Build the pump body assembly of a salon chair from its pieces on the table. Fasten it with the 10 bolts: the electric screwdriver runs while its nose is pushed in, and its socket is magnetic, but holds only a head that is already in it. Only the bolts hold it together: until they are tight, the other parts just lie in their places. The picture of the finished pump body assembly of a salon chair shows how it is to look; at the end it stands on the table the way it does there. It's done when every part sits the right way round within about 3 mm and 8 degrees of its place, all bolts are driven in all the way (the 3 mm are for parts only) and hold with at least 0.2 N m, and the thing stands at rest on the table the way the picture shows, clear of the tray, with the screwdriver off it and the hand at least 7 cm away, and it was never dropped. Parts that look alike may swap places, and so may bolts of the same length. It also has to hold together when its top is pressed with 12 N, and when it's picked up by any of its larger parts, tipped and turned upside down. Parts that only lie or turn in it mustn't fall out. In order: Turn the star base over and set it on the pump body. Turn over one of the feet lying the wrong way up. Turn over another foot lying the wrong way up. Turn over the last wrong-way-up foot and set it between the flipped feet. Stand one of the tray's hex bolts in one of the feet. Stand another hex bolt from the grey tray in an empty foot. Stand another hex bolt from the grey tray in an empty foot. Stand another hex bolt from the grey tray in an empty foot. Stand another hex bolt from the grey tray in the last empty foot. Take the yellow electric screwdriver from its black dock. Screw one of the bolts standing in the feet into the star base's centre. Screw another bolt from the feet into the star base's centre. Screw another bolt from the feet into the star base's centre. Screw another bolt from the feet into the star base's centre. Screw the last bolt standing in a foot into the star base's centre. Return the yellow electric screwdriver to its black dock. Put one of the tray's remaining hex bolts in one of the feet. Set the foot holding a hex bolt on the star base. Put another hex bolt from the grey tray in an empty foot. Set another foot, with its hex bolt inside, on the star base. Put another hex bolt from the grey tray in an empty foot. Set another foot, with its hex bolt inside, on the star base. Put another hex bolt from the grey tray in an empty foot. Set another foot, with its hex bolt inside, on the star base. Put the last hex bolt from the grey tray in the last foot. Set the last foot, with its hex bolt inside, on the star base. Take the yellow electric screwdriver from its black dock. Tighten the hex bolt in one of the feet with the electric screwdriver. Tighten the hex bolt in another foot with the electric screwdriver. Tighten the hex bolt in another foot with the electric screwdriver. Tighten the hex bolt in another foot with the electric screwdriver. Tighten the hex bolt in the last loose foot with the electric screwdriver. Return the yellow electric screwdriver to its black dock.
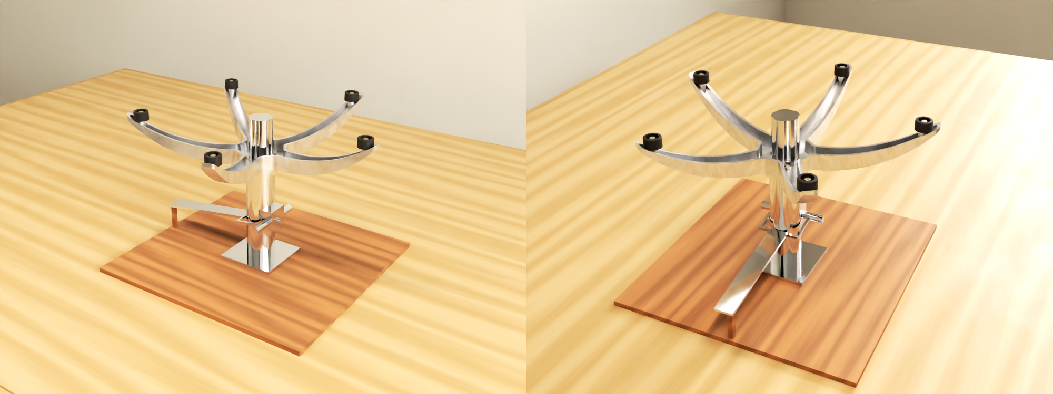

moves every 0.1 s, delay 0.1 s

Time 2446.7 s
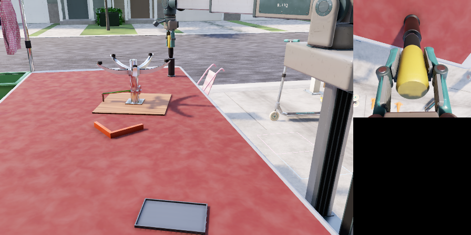C522 R492567715500600501450499586034e506512694

R500493500
R501492501
R502494500
R502501501
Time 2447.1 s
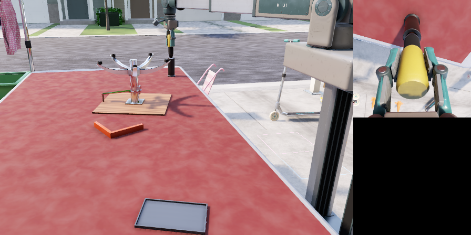C522 R492565715501600501450500586034e506510694

R501507501
R500509500
R500508500
R500505500
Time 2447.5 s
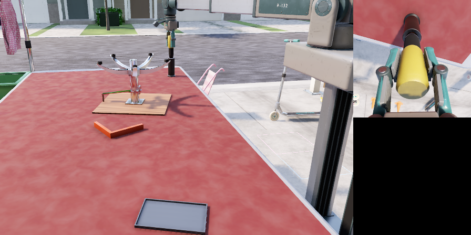C522 R492567715501600501450500586034e506512694

hold
hold
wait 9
R500500500500500500515
hold
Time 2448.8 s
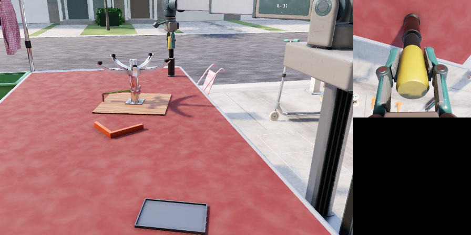C522 R492568715501600501450500586034e506513694

hold
hold
hold
hold
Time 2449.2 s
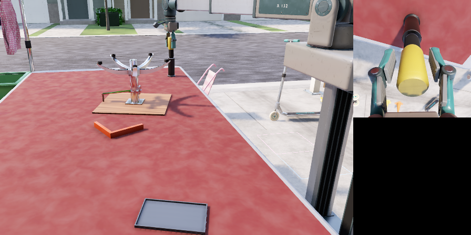C522 R492568715501600501450500586049e506513694

R500499499
R500495499
R500488500
R501477500
R501467500
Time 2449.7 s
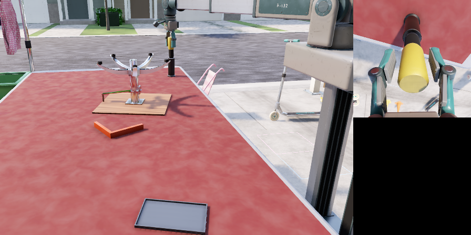C522 R492565715501600501450500586049e506510694

R501459500
R500457500
R500464499
R500475499
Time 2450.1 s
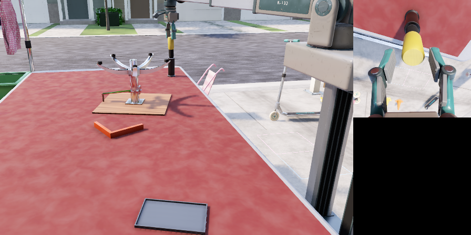C522 R492554715501600501450500586049e506501694

R500486499
R500494500
hold
hold
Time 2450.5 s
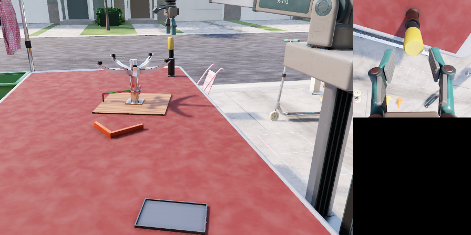C522 R492549715501600501450500586049e506496694

hold
hold
hold
hold
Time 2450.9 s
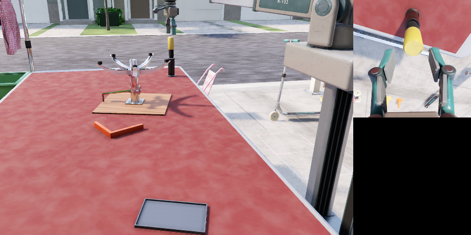C522 R492549715501600501450500586049e506496694

hold
hold
hold
hold
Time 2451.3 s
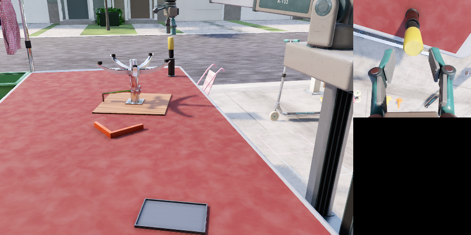C522 R492549715501600501450500586049e506496694

done
